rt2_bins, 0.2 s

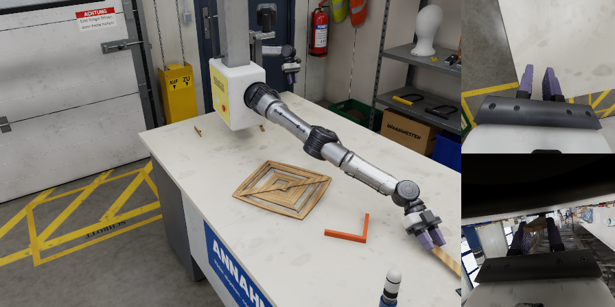R 241 -1030 31, -2 -86 -51, 100 -3 0, 30. L 439 255 109, -8 -49 -87, -99 17 0, 20. Base. Camera -586 -1646 896, 26 82 -51, 94 -34 -6

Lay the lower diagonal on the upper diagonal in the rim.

0 128 131 128 128 128 128 255 128 128 128 128 128 128 200 128 128 128
